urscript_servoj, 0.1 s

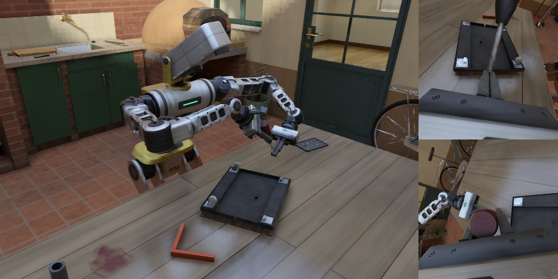R joints 95 20 -84 110 -103 47 -116, 405 133 232, 25 74 -62, 62 -61 -49, 35. L joints 51 83 -65 111 -41 51 -80, 386 222 109, 15 -84 -52, -98 -17 0, 2. Torso joints 314. Base. Camera 1088 -810 748, -66 62 -43, 68 73 1
servoj([1.6508, 0.3566, -1.4683, 1.9186, -1.8013, 0.8246, -2.0199]) # right
rq_move(174) # right
servoj([0.8826, 1.4435, -1.1396, 1.9422, -0.7077, 0.8944, -1.3888]) # left
rq_move(251) # left
set_torso([0.314])
set_base([0.000, 0.000, 0.0000])

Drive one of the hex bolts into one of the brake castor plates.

servoj([1.6487, 0.3563, -1.4689, 1.9207, -1.8101, 0.8202, -2.0130]) # right
rq_move(197) # right
servoj([0.8817, 1.4382, -1.1412, 1.9484, -0.7157, 0.8850, -1.3812]) # left
rq_move(255) # left
set_base([0.000, 0.000, -0.0003])
